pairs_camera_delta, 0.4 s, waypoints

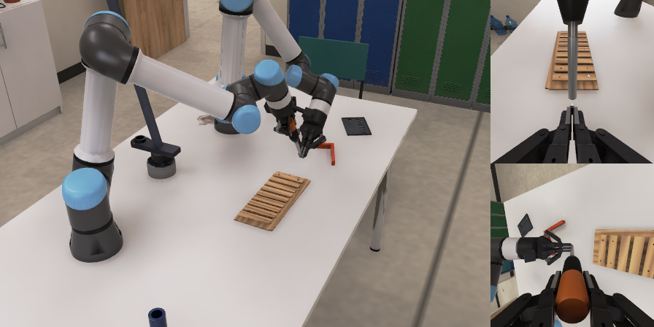R 143 -121 1721, 29 47 83, -38 85 -35, 33. L 207 -44 1897, -36 91 -23, -88 -24 41, 2. Camera 1013, -2 -85 -52

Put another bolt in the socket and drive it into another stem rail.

R: position x=+0 y=-1 z=-1 rotation rx=+0.2 ry=+0.0 rz=+0.0 grip=-18 | L: position x=-2 y=-5 z=-8 grip=-2
